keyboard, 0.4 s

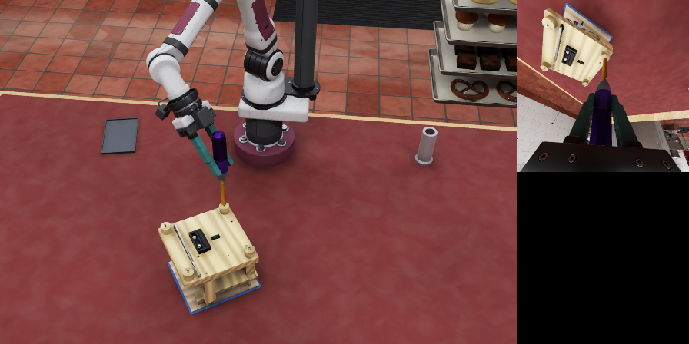R -89 956 997, 46 82 -35, 61 0 79, 29. Camera 1224, -1 70 71, 100 1 0

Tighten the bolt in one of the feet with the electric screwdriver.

> f1 x29
